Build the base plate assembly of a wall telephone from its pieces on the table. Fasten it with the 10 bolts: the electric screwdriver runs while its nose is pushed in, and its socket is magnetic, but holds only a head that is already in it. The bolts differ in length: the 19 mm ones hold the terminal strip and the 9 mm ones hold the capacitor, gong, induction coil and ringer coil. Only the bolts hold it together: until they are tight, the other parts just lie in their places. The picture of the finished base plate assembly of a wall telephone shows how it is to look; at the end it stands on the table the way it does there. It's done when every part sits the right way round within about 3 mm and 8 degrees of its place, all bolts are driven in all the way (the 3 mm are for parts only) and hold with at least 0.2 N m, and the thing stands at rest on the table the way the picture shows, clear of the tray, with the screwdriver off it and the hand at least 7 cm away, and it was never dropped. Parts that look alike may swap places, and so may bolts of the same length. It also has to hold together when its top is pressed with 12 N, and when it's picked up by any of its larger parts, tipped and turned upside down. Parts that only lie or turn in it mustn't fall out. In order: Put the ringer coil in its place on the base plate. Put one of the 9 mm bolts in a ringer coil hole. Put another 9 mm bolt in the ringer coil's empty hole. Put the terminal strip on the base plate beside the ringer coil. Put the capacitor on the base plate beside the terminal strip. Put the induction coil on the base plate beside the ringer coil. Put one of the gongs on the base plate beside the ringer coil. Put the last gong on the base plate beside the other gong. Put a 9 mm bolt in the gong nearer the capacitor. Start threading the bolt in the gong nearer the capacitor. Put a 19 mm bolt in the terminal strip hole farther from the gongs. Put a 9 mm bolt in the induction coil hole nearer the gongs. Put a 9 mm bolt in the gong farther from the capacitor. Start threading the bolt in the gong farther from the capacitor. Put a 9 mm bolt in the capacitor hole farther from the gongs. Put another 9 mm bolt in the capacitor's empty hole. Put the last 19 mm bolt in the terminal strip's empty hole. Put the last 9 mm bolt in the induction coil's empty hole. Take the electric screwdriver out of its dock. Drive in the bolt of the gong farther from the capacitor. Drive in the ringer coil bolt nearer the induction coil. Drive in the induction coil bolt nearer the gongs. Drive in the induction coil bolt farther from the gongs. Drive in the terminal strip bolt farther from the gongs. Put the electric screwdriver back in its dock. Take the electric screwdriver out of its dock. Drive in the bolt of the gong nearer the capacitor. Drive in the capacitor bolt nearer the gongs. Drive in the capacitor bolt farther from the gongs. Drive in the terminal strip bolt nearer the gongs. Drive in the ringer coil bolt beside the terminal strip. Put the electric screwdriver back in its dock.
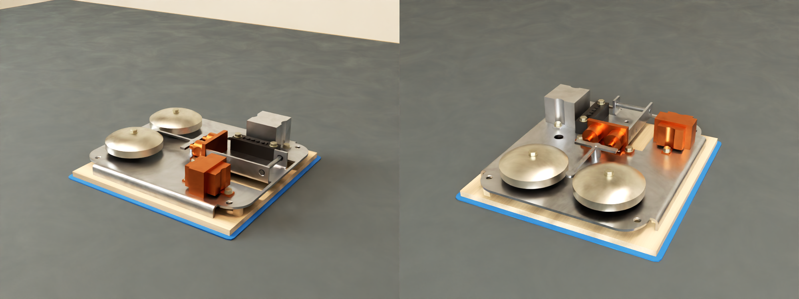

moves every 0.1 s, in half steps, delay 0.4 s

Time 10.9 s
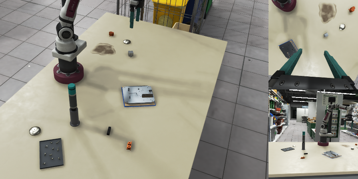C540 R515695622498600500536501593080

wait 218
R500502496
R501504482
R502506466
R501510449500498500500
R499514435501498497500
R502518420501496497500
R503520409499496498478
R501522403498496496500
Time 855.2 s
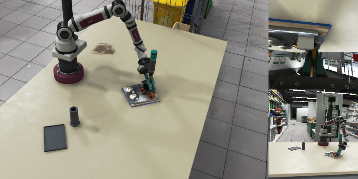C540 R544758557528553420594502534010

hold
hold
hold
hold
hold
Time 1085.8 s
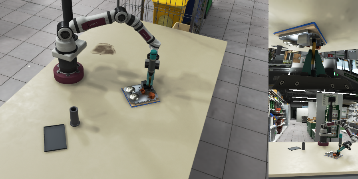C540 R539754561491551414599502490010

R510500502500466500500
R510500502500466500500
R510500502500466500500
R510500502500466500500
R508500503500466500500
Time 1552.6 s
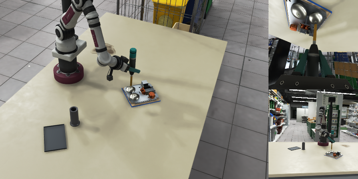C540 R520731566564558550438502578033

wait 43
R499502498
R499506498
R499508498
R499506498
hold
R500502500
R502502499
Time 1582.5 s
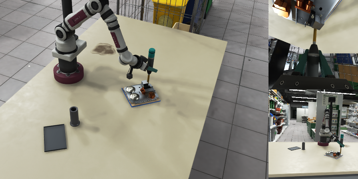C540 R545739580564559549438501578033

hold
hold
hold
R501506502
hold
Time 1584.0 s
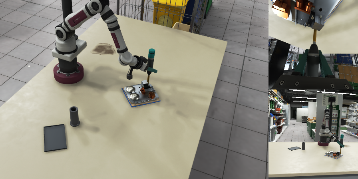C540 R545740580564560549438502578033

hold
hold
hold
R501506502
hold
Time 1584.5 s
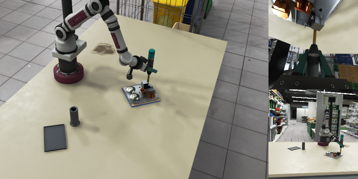C540 R545740580564559549438502578033

hold
hold
hold
R502506499
hold
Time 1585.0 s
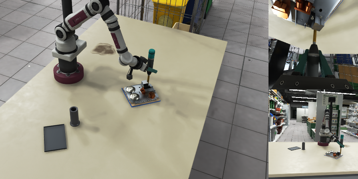C540 R545740580564560549438502578033

hold
hold
hold
hold
hold
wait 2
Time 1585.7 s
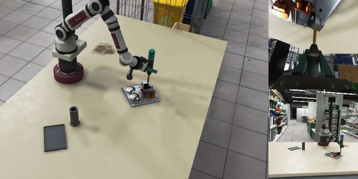C540 R545740580563560549438501578033

R502500499
R502498499
R500496500
R500496500
R500496500
R501494497
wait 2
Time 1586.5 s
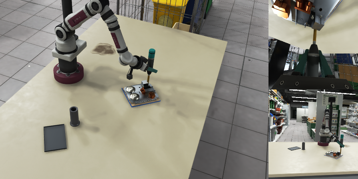C540 R545739580563560549438501578033

R500498500
hold
hold
hold
hold
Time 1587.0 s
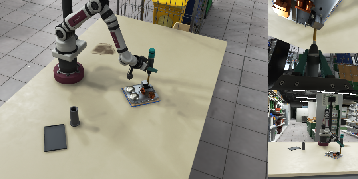C540 R545739580564559549438501578033

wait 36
R500490500
R500478500
R497462499
R494450496
R482458479
R470478461
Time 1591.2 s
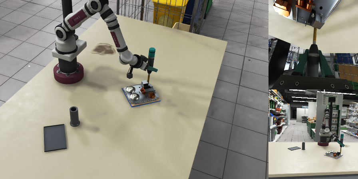C540 R545737580564559549438502579033

R469500459
R475514469
R486520482
R497520493
R502514499
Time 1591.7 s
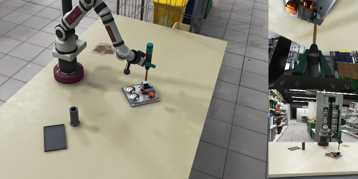C540 R540728574564559549438502578033

hold
hold
hold
hold
hold
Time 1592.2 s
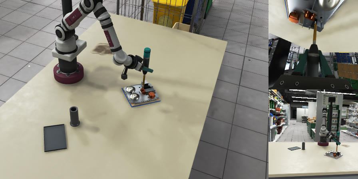C540 R538733571564559549438502578033

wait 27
R499500498
hold
R502502499
R502504499
hold
R500502500
R500502500
R500502500
R500502500
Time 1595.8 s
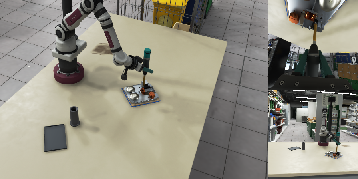C540 R538734571564559549438502578033

R500504500
R500504500
R500502500
hold
R501504502
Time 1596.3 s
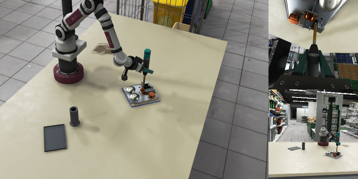C540 R538735571564559549438502578033

hold
R501504502
R502504499
R502504499
R503506501
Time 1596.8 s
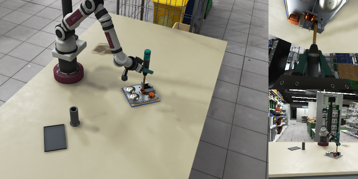C540 R538735571564560549438502578033

hold
hold
R500504500
hold
hold
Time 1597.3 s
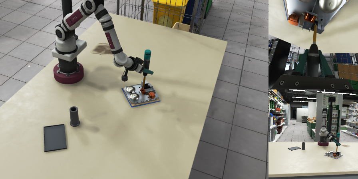C540 R539736571563560549438501578033

hold
R500506500
hold
hold
R501504502
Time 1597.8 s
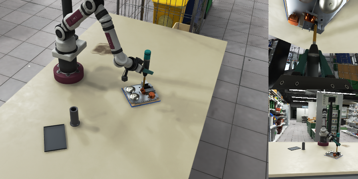C540 R538736571563560549438501578033

hold
R501504502
hold
hold
hold
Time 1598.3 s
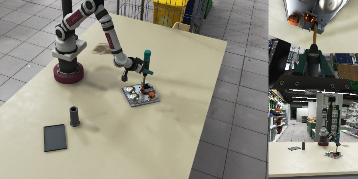C540 R538736571564560549438502578033

hold
R503504501
hold
R501504502
hold
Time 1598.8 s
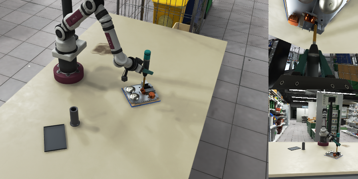C540 R538736571564560549438502579033

hold
R501504502
hold
R500504500
hold
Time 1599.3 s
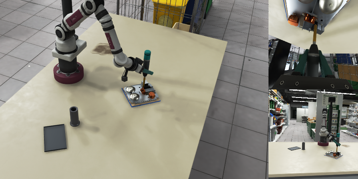C540 R538737571564560549438502579033

hold
R503506501
hold
hold
R500504500
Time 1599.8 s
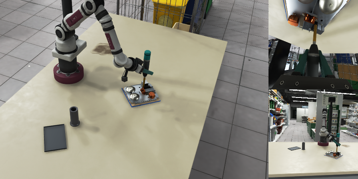C540 R538737571564560549438501578033

hold
R501504502
hold
hold
R502506499
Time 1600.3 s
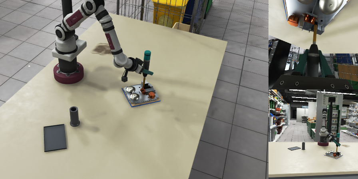C540 R538737571563560549438501578033

hold
hold
hold
R502506499
hold
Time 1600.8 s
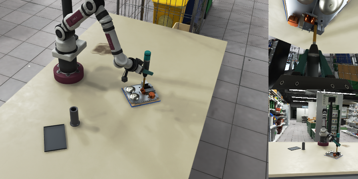C540 R538737571563560549438501578033

hold
hold
hold
R502506499
hold
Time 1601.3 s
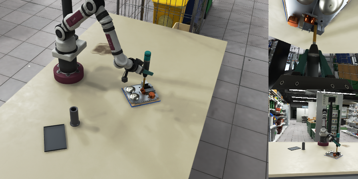C540 R538738571563560549438501578033

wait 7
R500502500
R500500500
R500498500
R499496498
R499494498
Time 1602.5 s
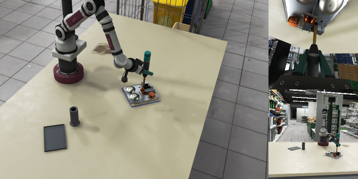C540 R538738571563560549438501578033

R499496498
R499494498
hold
hold
hold
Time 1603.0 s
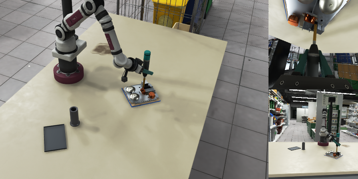C540 R538737571564559549438501578033

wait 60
R500496500
R498484501
R496474502
R492474497
R488482492
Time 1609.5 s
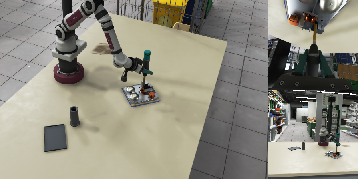C540 R538736570564559549438502578033

R487506490
R490524491
R495524498
R498516501
R498508501
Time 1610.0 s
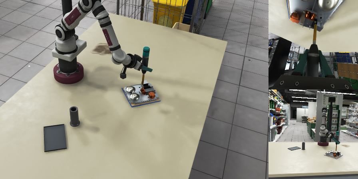C540 R536731570564559549438502578033

hold
hold
hold
hold
hold
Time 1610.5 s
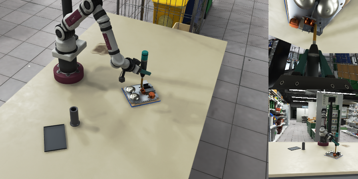C540 R535736569564559549438502578033

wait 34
R501500497
R504504494
hold
R501502497
R500502500
R500502500
R498502501
R500502500
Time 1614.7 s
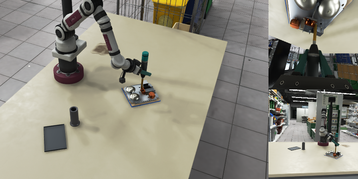C540 R536737568564559549438501578033

R500504500
hold
R500504500
R500506500
hold
